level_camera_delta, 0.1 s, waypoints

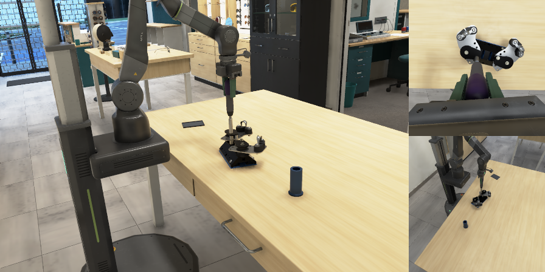R 77 356 1415, 0 100 0, 54 0 -84, 35. Base. Camera 619, -2 35 94, 100 7 0

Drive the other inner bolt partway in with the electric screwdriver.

R500507499500500500490 B500500500
